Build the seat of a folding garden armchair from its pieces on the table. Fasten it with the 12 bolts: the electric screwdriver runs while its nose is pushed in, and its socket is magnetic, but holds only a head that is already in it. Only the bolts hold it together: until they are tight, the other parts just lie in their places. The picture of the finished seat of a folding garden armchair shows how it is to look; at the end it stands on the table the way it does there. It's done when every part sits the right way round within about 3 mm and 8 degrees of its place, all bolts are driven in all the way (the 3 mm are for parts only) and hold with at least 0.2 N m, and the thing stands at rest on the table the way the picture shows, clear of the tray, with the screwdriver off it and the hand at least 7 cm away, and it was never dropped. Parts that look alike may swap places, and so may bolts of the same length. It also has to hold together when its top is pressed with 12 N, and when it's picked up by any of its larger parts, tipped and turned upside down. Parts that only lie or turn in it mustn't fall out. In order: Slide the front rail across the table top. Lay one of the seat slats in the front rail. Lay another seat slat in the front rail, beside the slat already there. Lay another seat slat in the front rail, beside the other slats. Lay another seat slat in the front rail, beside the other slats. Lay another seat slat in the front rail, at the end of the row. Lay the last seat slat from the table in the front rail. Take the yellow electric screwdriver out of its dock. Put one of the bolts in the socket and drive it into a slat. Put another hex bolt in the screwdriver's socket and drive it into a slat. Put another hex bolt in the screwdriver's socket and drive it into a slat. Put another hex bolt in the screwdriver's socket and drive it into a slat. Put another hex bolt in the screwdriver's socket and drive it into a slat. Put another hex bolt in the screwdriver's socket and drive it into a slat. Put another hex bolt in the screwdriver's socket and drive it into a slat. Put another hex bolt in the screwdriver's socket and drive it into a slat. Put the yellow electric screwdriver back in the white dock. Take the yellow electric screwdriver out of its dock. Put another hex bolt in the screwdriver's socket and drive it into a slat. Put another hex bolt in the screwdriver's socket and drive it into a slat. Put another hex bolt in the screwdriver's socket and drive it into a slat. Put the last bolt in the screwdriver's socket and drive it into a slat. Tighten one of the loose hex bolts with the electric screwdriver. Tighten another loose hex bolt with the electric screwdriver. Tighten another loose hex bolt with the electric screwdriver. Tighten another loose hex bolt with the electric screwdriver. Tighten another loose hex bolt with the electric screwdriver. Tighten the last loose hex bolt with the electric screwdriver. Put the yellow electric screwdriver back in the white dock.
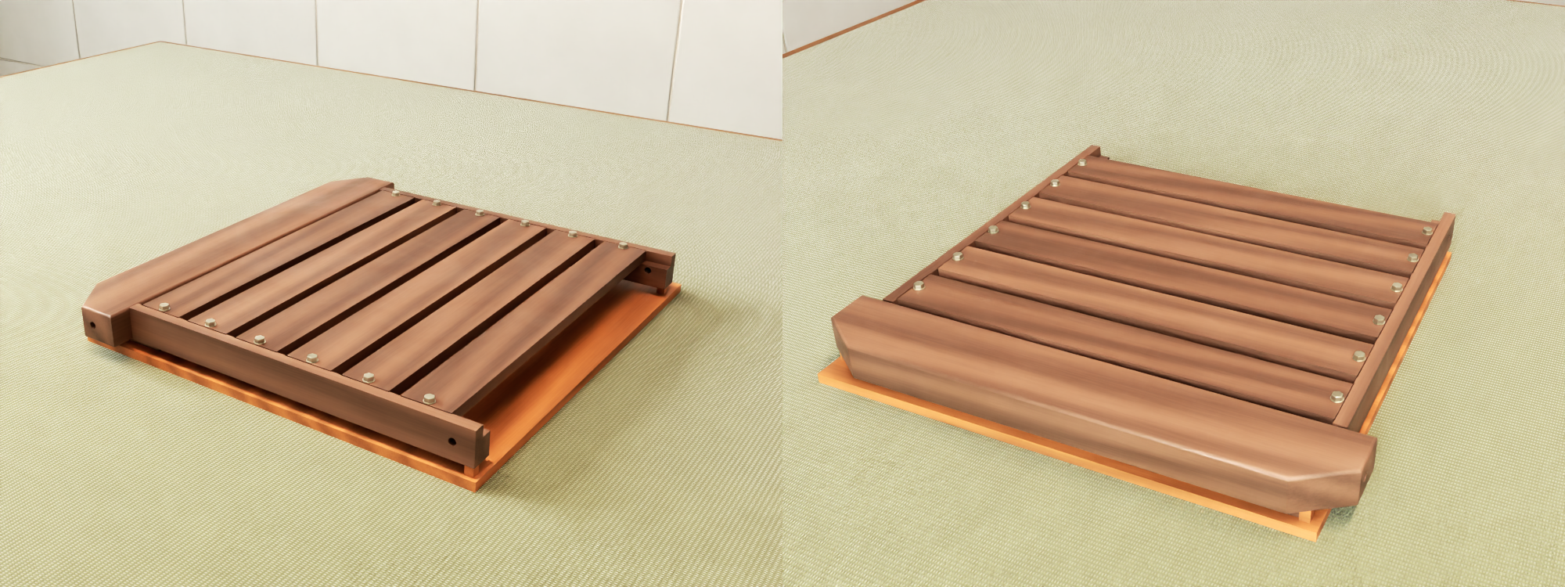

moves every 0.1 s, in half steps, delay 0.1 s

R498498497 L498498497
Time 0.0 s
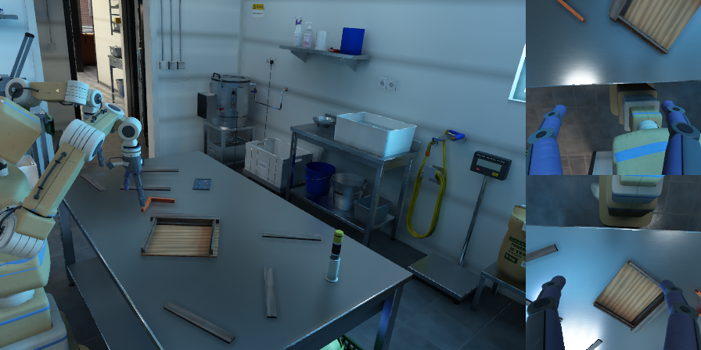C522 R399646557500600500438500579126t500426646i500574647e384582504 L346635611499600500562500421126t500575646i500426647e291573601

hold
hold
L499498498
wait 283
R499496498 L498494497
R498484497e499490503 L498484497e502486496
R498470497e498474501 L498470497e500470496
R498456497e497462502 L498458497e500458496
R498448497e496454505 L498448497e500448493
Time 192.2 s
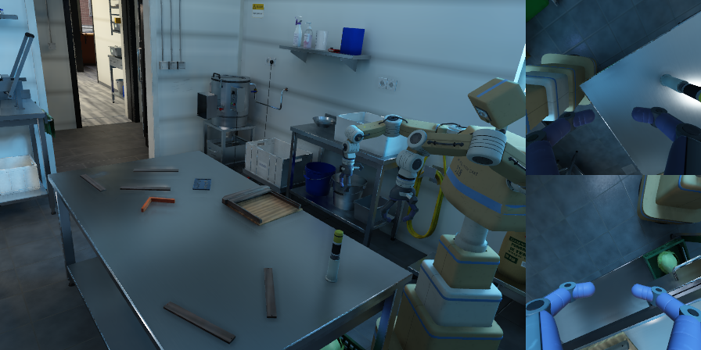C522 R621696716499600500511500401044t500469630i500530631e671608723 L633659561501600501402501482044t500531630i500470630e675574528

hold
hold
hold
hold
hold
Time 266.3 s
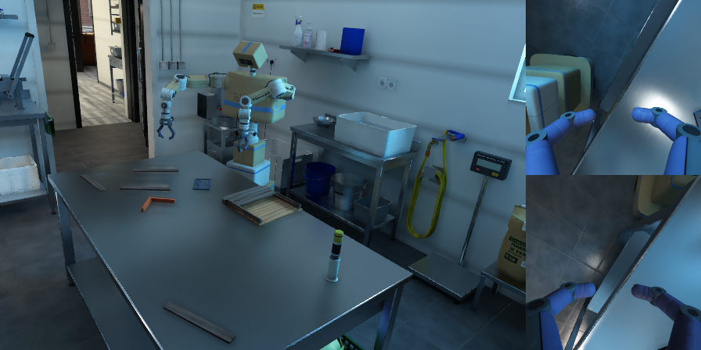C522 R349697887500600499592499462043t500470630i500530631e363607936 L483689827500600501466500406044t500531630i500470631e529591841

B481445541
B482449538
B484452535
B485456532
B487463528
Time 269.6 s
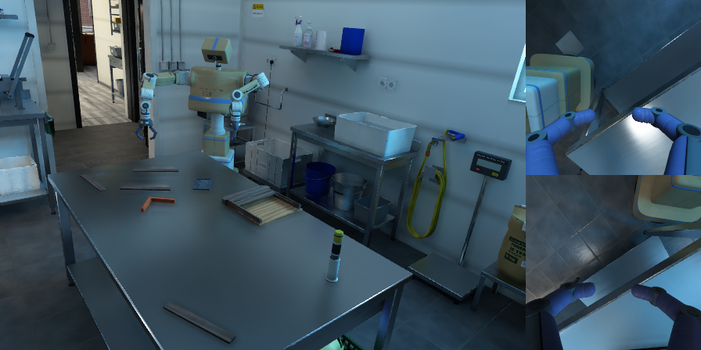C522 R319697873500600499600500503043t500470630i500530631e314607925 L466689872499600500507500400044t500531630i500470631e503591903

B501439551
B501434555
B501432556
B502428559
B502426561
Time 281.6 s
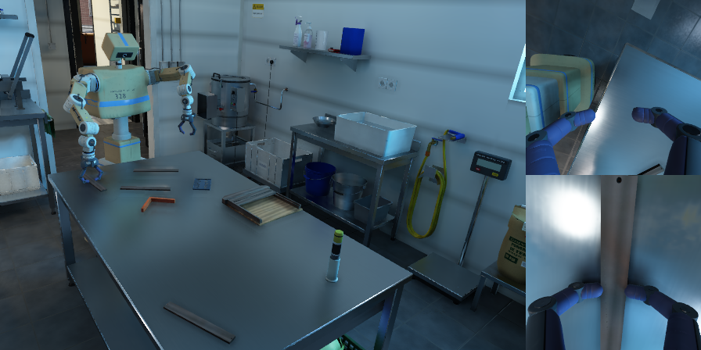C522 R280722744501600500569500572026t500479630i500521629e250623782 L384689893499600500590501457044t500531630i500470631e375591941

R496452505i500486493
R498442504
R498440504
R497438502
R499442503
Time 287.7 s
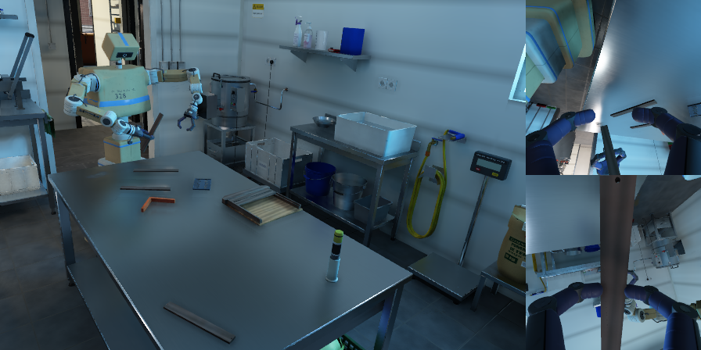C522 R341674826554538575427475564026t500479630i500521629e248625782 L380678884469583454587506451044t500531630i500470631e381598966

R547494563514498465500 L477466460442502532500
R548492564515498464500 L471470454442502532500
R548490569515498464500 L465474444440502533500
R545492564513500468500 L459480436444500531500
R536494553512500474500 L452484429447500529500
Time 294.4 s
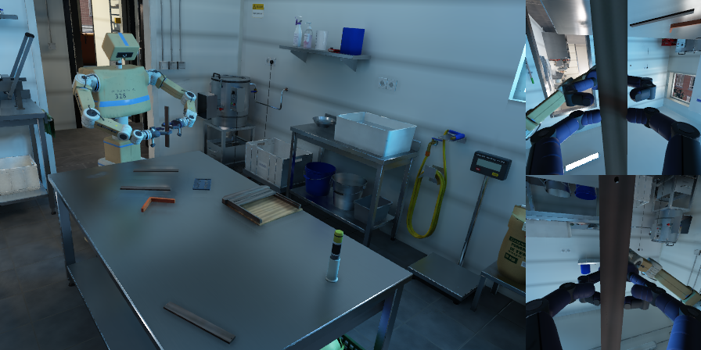C522 R361670851559498581419500559044t500469630i500530630e263645797 L359665849452498413587500452026t500522629i500480630e373641962

hold
R489496490
R475496471
R461498449492500505500
R451502434480500513500
R447500432471498518500 L500498504507500496500
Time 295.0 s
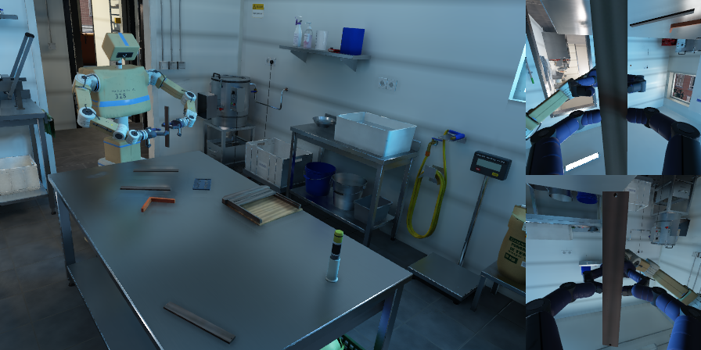C522 R355670844559503581419500559044t500470630i500530630e259643793 L359665849452498413587500452026t500522629i500480630e373641962

R450498440466498524500e472418452 L504502514516500492500e519464507
R457498447462498526500 L508502521525500487500
R461498449461500527500 L512502526531500482500
R462500451459498529500 L513502527533500481500
R464502454461498527500 L512502526534502483500
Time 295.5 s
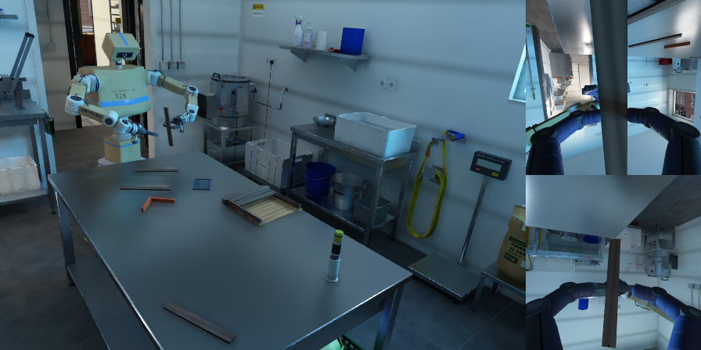C522 R343672828554540574419501559044t500470630i500530630e250624782 L361667853453520414588500452026t500522629i500480630e378631965

R467504459461498527500 L513502525536502482500
R469508465459500529500 L513504525535500480500
R473512472459498529500 L512506526535500480500
R479516478460498530500 L512506526535502480500
R484518482460500530500 L511508524536502482500
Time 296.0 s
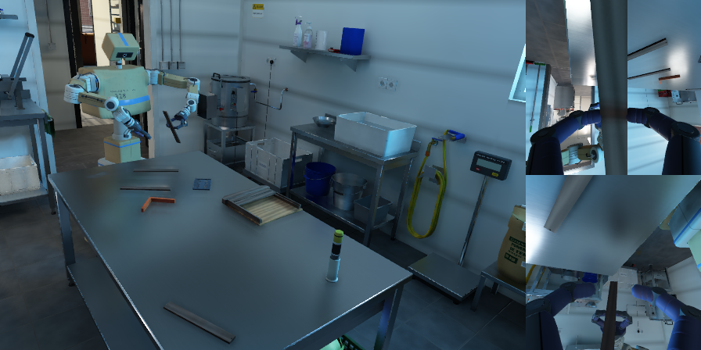C522 R335676818539574554419501558044t500470630i500530630e251608780 L365670859459552425587500452026t500522629i500480630e381616966

R488518484459500529500 L512512523534500483500
R488520489459498529500 L511514524535500480500
R489524490461498527500 L513516525535500480500
R491526494461500527500e579472549 L511516524536500482500
R494526494461500527500 L510516522536500482500
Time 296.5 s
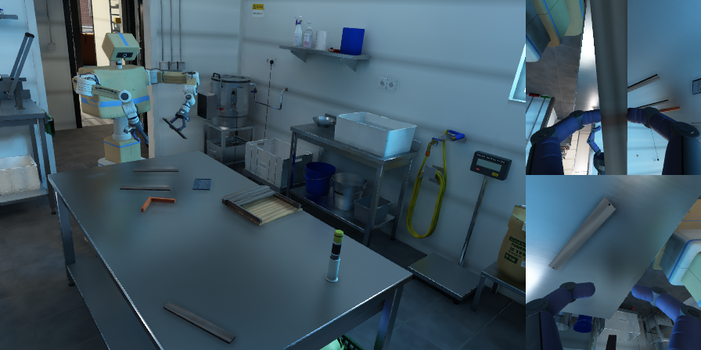C522 R331683813518595525419500558044t500470630i500530630e265599786 L369675866469578445587500452025t500522629i500480630e381603959

R493524497464500525500 L511518521535500480500
R494518499470500519500 L513522520533500481500
R496512500480500513500 L514526522535500480500
L511528521535500480500
L510534522535500480500e468488423
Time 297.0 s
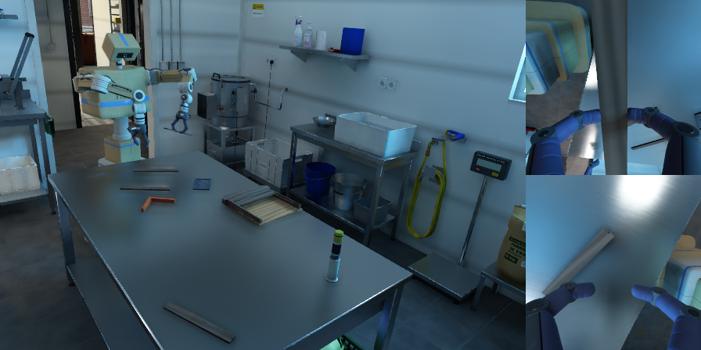C522 R330688811500600500419500558044t500470630i500530630e281596798 L374682872484595472588500452025t500522629i500480630e377596945

L510538522536500482500
R498498501 L511534521531500482500
L509528518524500485500
L503518512515500490500
hold
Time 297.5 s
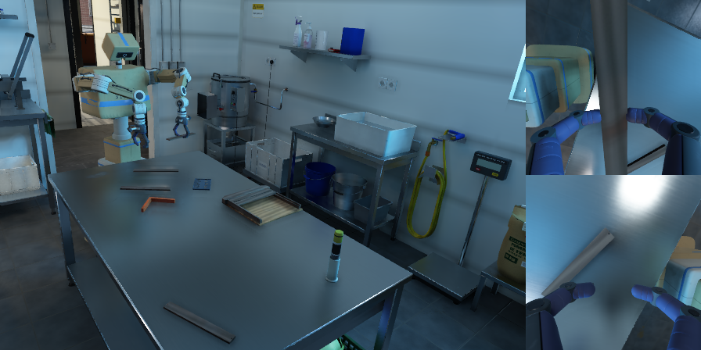C522 R330688811500600500419500558044t500470630i500530630e282596799 L377691878498600498588501452025t500522629i500480630e369595929

L498500504
hold
hold
hold
hold
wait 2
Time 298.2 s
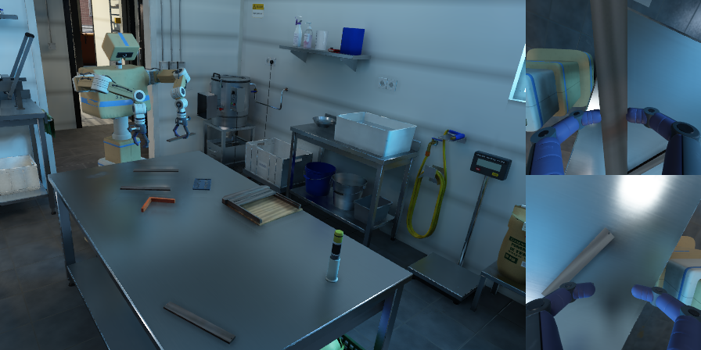C522 R330688811500600500419500558044t500470630i500530630e282596799 L377691878499600499588500452025t500522629i500480630e368596927

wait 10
Lt500492496
hold
hold
hold
hold
B501503500
B504511500
Li500514495 B508521501
B512531501
B516540502
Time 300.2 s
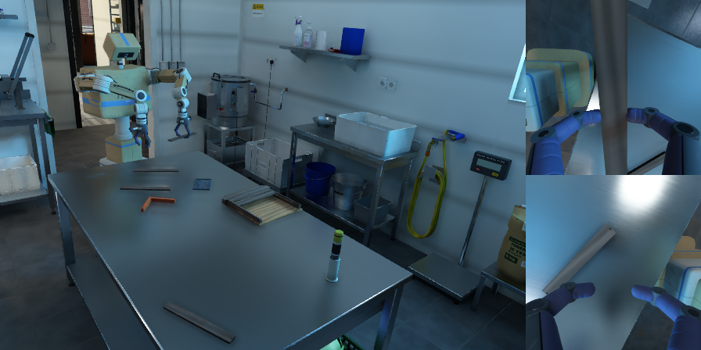C522 R333688813500600500419500558044t500470630i500530630e286596802 L381691880499600500588500452025t500522629i500480630e372596930

Li500514494 B519548502
Li500514493 B521554502
B523560502
B525564502
B526566503
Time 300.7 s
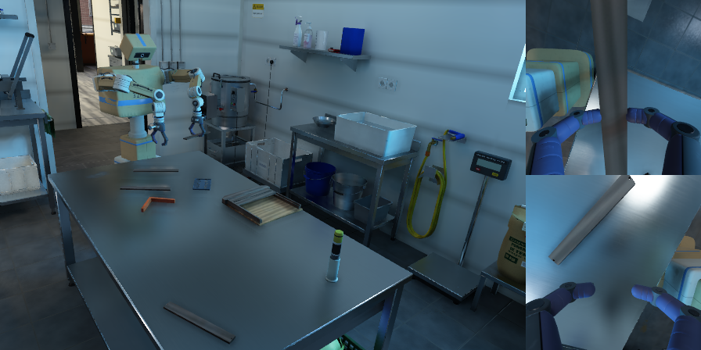C522 R356688830500600500418500558044t500470630i500530630e309596818 L404691897499600499588500453025t500522629i500480631e394596946

B526567503
B524563502
B523559502
B521555502
B518547502
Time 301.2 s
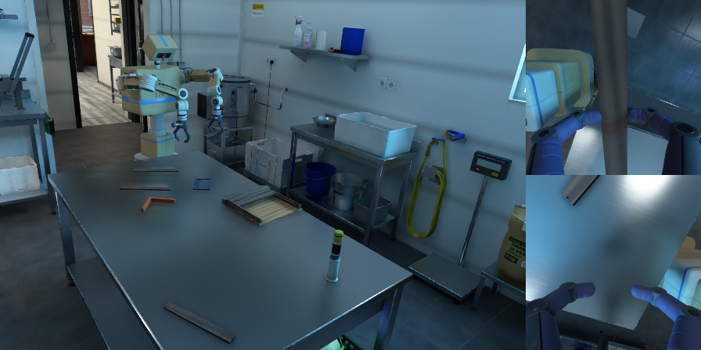C522 R387688852500600500418500557044t500470630i500530630e339596839 L433691920499600499588500453025t500522629i500480631e423596968

B515541502
B512531502
B508521501
B504510500
hold
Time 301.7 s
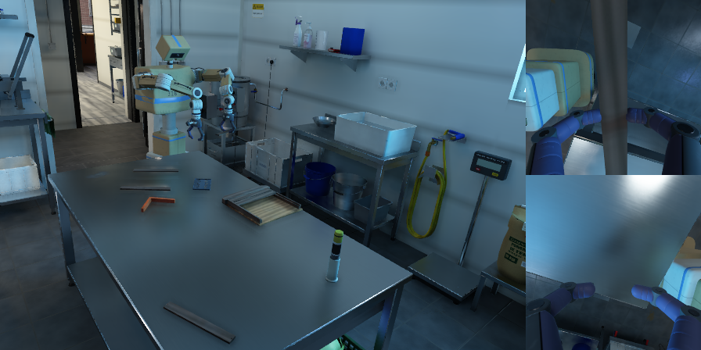C522 R404688865500600500417500556044t500470630i500530630e356596851 L450692933499600499589501454025t500522629i500480631e439596981

hold
hold
hold
hold
hold
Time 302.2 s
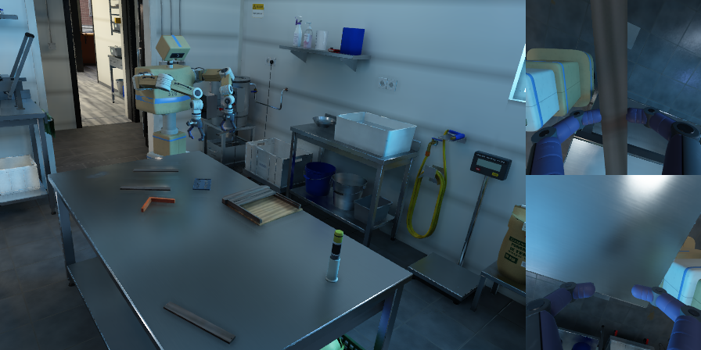C522 R404688865500600500417500556044t500470630i500530630e357596852 L450691933499600499589500454025t500522629i500480631e440596981

hold
hold
hold
hold
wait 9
R491500494500502500500
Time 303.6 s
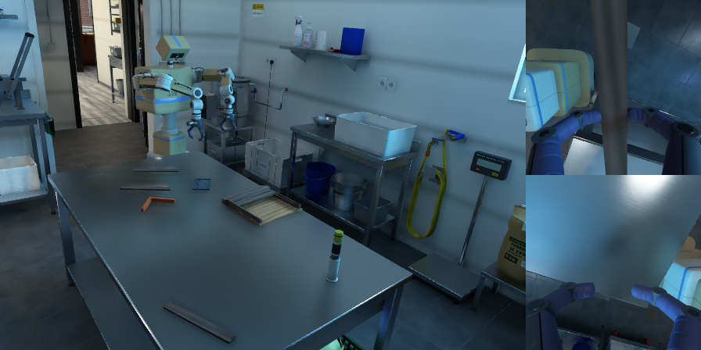C522 R404688864500600500417500556044t500470630i500530630e356596852 L450691933499600499589500454025t500522629i500480631e440596981

R478504476500508500500
R460508456500516500500
R447512439500522500500
R438516425500526500500
R433518421500528500500
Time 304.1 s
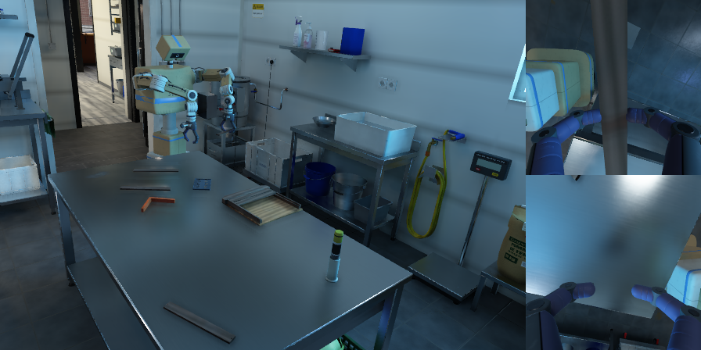C522 R397691856500600500424500565044t500470630i500530630e349597845 L450691933499600499589500454025t500522629i500480631e440596981

R430520424500528500500
R429522422498530501500 Lt500492497
R431520421498528501500
R431518421500528500500
R432516423500528500500e448508481
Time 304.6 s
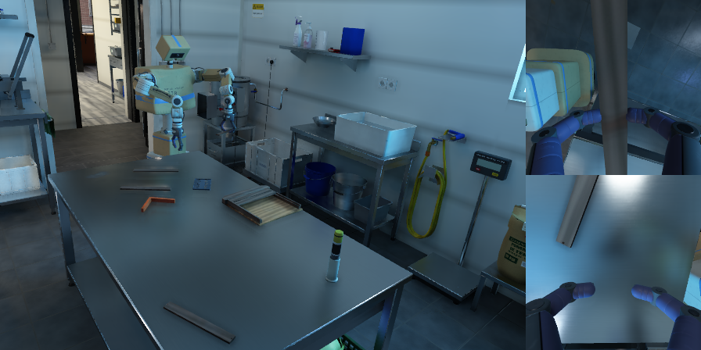C522 R378697833500600500445500583044t500470630i500530630e331601834 L450691933499600499589500454025t500522629i500480631e440596981

R430516424498528501500
R431514421497528499500
R430518419497530499500
R433522424500528500500
R439526430500526500500
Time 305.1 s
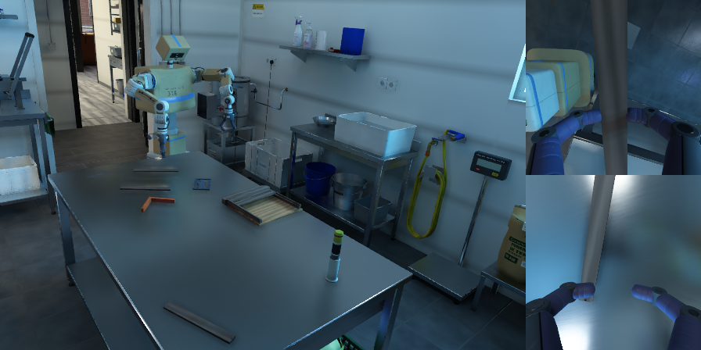C522 R359703811500600500468500595044t500470630i500530630e317604830 L450691933499600499589500454025t500522630i500480631e440596981

R450536444497522499500
R465548463497514499500
R479552482498508501500
R491546494
R497530499
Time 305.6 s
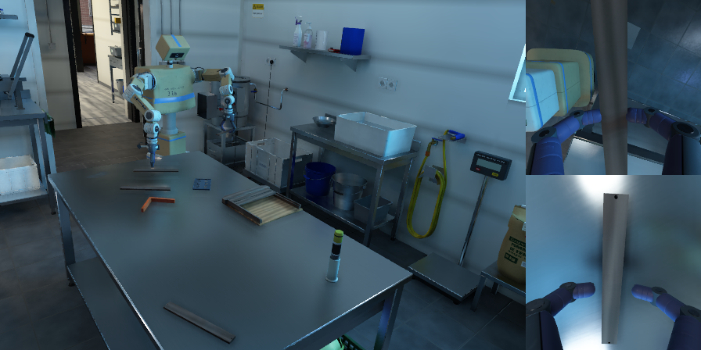C522 R350713800500600501482499598044t500470630i500530630e315612830 L450691933499600499589500454025t500522630i500480631e440596981

R499510503
R498500504
R499496506499500498500
R500496504
hold
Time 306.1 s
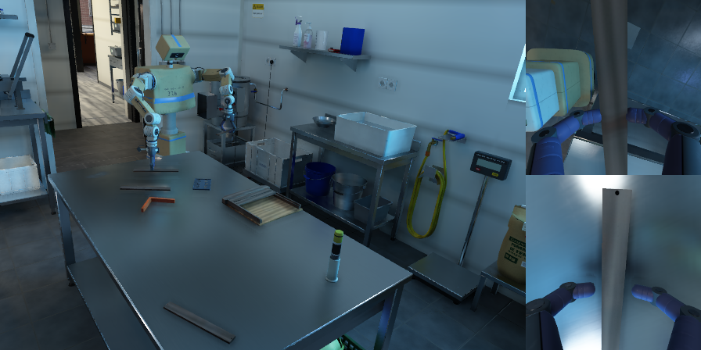C522 R349718800500600500482500598044t500470630i500530630e316615831 L450691933499600499589500454025t500522630i500480631e440596981

hold
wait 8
R499502503
R502508503t500502500
R500514504t500504499i500496499
R500516504t500506499i500492498
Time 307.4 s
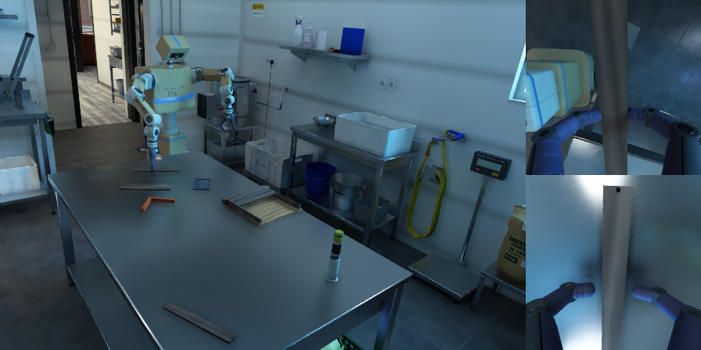C522 R350719800501600500482500598044t500470630i500530630e317615831 L450691933499600499589500454025t500522630i500480631e440596981

R499514503t500508498i500487496
R498512504t500510497i500485495
R497508502t500509497i500488496
R498504504t500496502i500505504
R498504504t500495503i500506505 Li500514492
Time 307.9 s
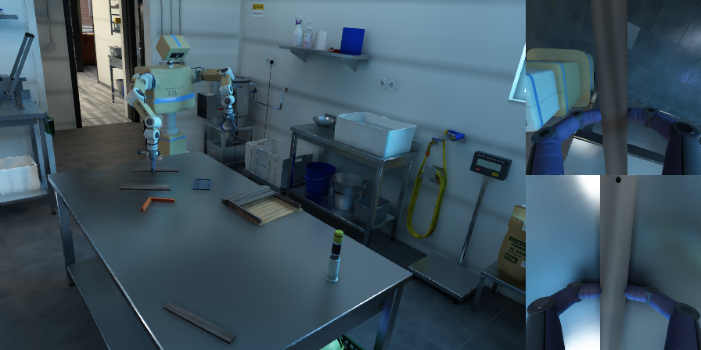C522 R350723800501600500482500598027t500478628i500521627e318618831 L450691933499600499589500454025t500522630i500480631e440596981

Rt500499501i500498501
Rt500504499i500491497 Li500514493
Rt500508497i500485494
hold
Rt500509498i500486495
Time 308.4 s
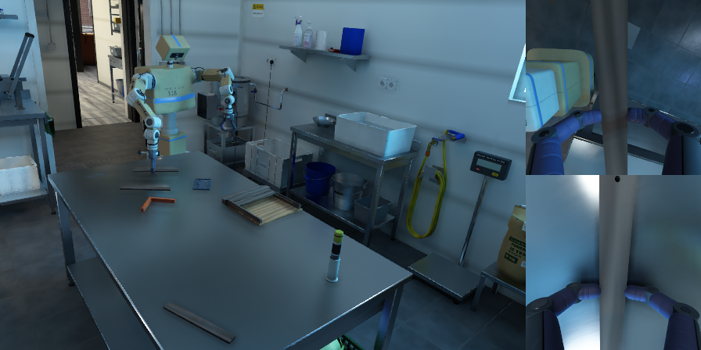C522 R350723800501600500482500598027t500477627i500520628e319619832 L450691933499600499589501454025t500523630i500480630e440596981

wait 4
Ri500485494
hold
hold
hold
R498496504
R498490504
R498486504
R498480504
R498470504 Lt500491496
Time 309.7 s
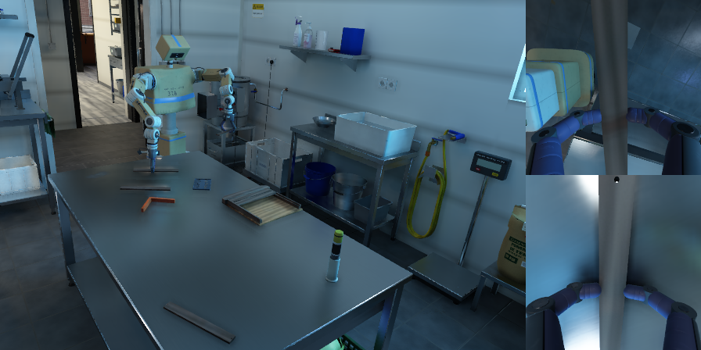C522 R350722800500600500482500598026t500477629i500520629e318618831 L450691932499600499589501454025t500523630i500480630e440596981

R498462504
R499450503
R498442504
R498438504
R498438504
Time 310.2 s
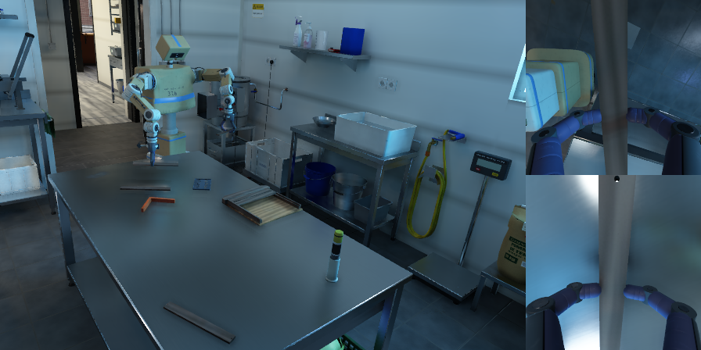C522 R350711800501600500482501598026t500477629i500520629e314611830 L450691933499600499589501454025t500522630i500480630e440596981

R499442503
R499448503
R499462503
R500474504
R499486506
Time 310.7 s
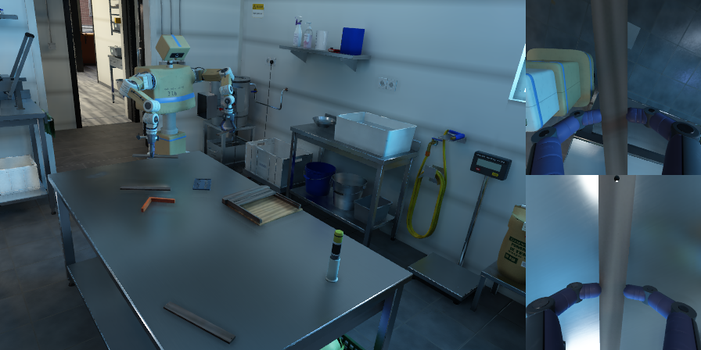C522 R350699800501600500482500598026t500477629i500520629e310605829 L450691933499600499589501454025t500522630i500480630e440596981

hold
hold
Li500513494
R499496503
hold
Ri500485492
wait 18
Rt500509497
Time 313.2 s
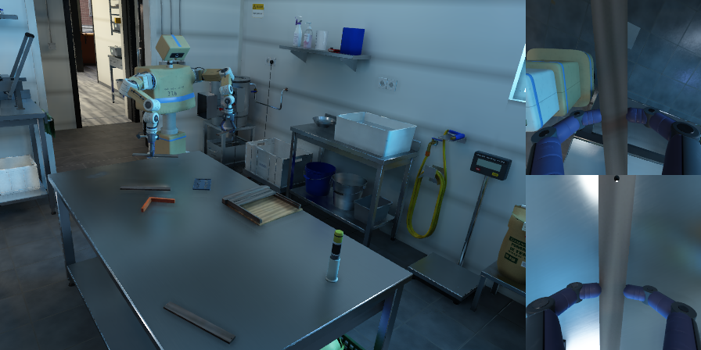C522 R350698800500600500482500598026t500477629i500520629e310604829 L450691933499600499589500454025t500522630i500480630e440596981

hold
hold
hold
Rt500512495i500485492
Rt500512494
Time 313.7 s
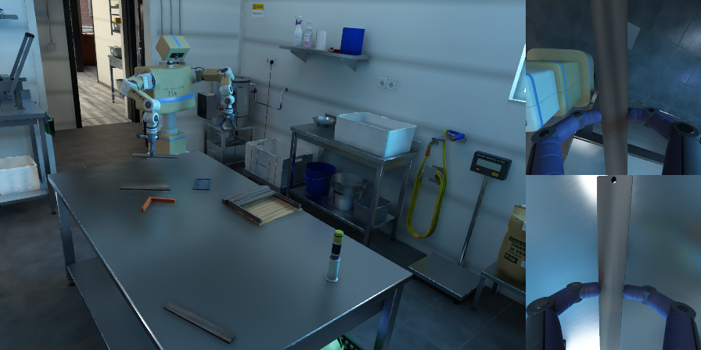C522 R350698800500600500482500598026t500477631i500519629e310604829 L450691933499600499589500454025t500522630i500480630e440596981

Lt500491495
hold
hold
hold
Ri500485493 Lt500492496
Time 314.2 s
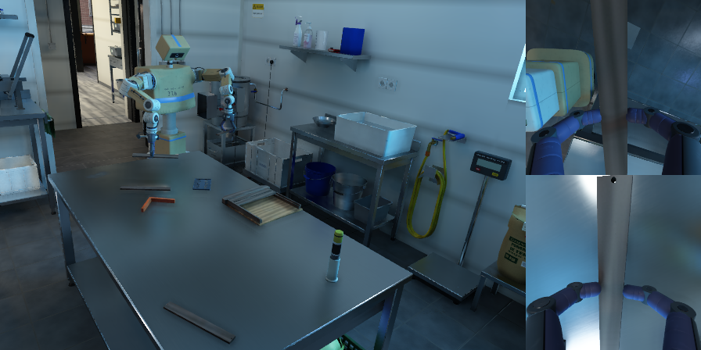C522 R350698800500600500482500598026t500477631i500519629e310604829 L450691933499600499589500454025t500522629i500480630e440596981

hold
hold
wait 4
Rt500512493
R500496504
R512498519
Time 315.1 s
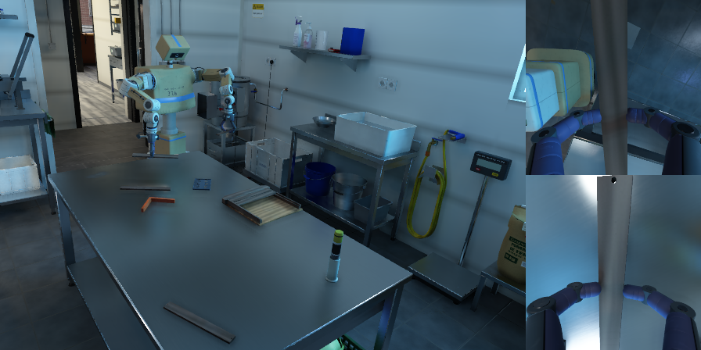C522 R350698800500600500482500598025t500477631i500519629e310604829 L450691933499600499589500454025t500522629i500480630e440596981

R528498537
R539498554
R545496564
R549494566500498500500
R551494565
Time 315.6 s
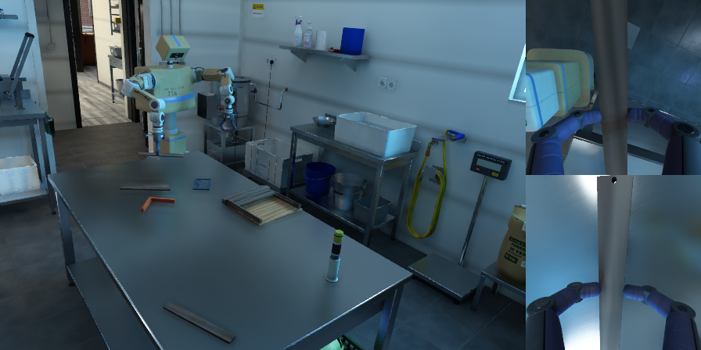C522 R357698809500600500482500598025t500477631i500519629e313604830 L450691933499600499589501454025t500522629i500480630e440596981

R551496565
R550496563
R550494563
R551492562i500485493
R550494563e556496517
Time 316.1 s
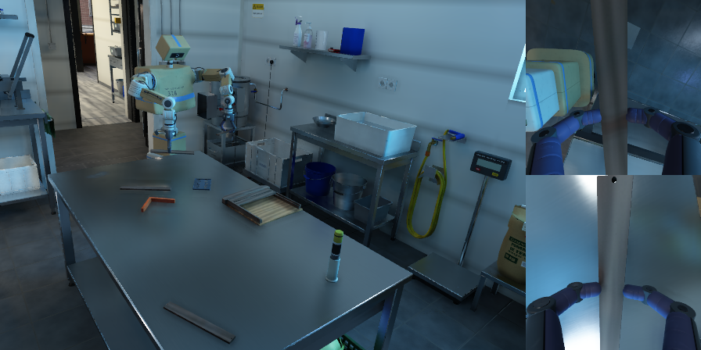C522 R370698824500600500482500598025t500477631i500519629e323605831 L450691933499600499589501454025t500522629i500480630e440596981

R550496563
R549498562
R551500562
R551498562
R551496562
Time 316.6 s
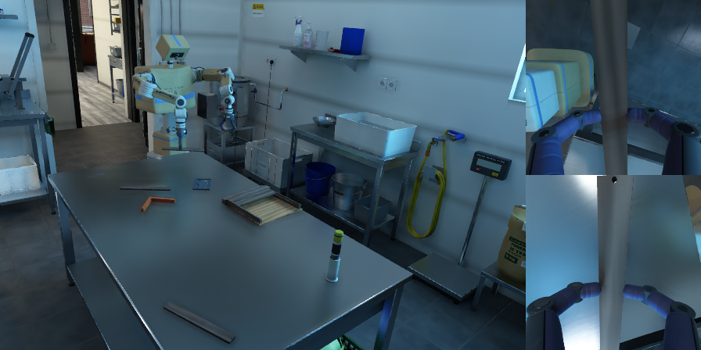C522 R385698841500600500481500598025t500477631i500519629e337605836 L450691933499600499589501454025t500522629i500480630e440595981

R552496564
R551498562
R550498563e560500545
R550496563e558490551
R551494562
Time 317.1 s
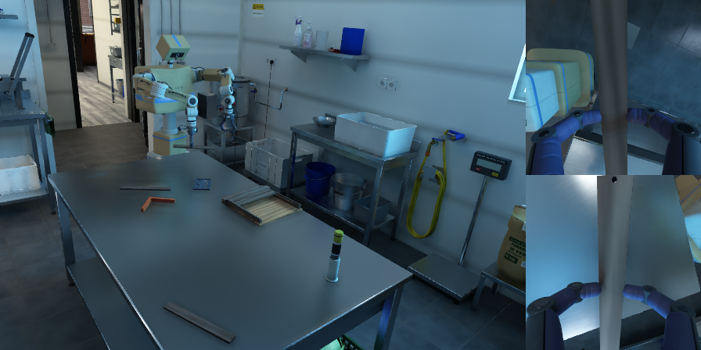C522 R399698857500600500482500598025t500477631i500519629e352606846 L450691933499600499589500454025t500522629i500480630e440595981

R549496559
R540496552
R529496541
R515496524
hold
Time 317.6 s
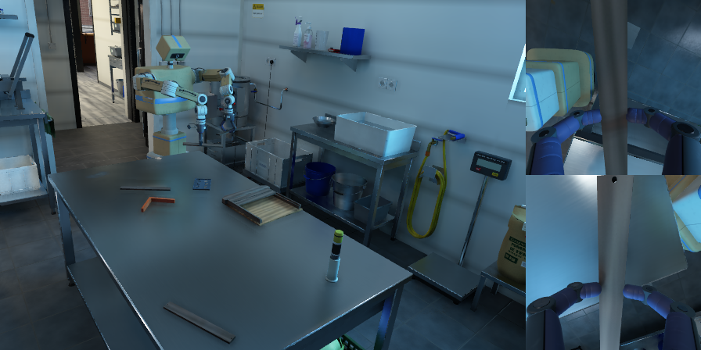C522 R411698870500600500482500598025t500477631i500519629e363606858 L450691933499600499589500454025t500522629i500480630e440596981

hold
hold
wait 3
Rt500512493
hold
hold
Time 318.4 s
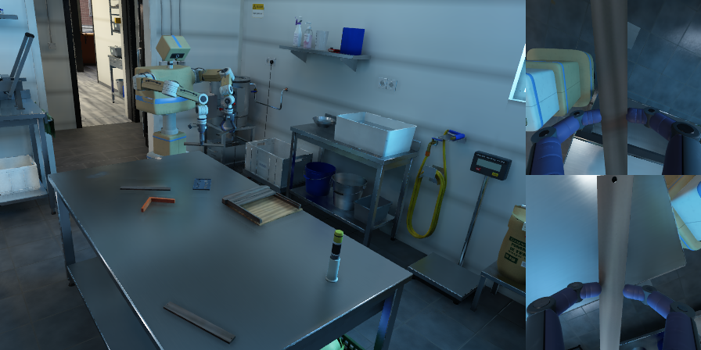C522 R412698871500600500481500598025t500477631i500519630e364606859 L450691933499600499589500454025t500522629i500480630e440596981

hold
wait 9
Ri500485493 B501503496
B503510487
B506518476
B508525466
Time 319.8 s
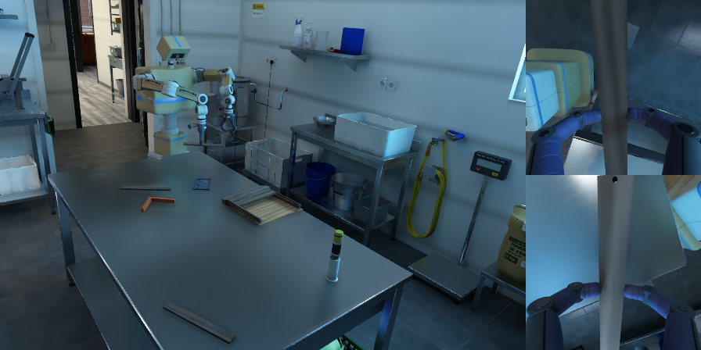C522 R411698871501600500484500599025t500478631i500519630e364606860 L451691931499600500588500452025t500522629i500480630e442596981

B510531458
B513539448
B516545439
B518550432
Li500514493 B520553428
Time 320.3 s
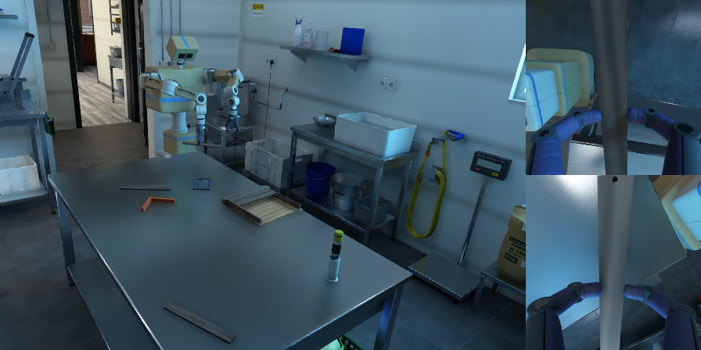C522 R410698871500600500500500600025t500478631i500519630e361606868 L459691925499600500579500439025t500522629i500480630e458596974

B521557423
Lt500492497 B522559419
B523561417
B523561416
B523561417
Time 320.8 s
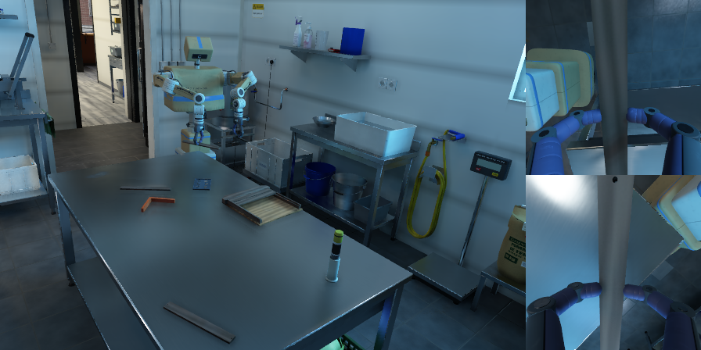C522 R407698872500600500530500595025t500478631i500519630e359606883 L470691908499600500556501417025t500522629i500480630e482596958

B523559419
B521556423
B519552429
B518550433
B516544440
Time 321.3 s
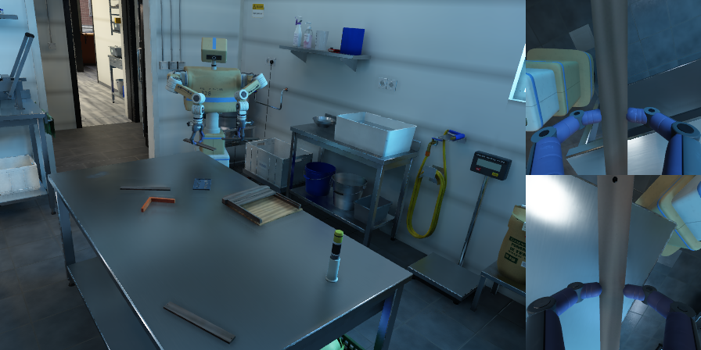C522 R405698874500600500556500583025t500478631i500519630e362606897 L476691891499600500531501405025t500522629i500480630e501596935

B513538449
B510531458
B508524468
B505516478
B503508489
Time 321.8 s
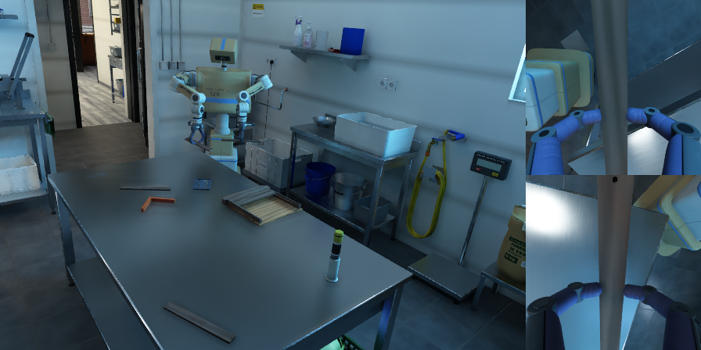C522 R404698875500600500568500574025t500478631i500519630e365606906 L477691881499600500516501401025t500522629i500480630e509596918

B502505494
B504508490
B507514480
B511522470
B515529460
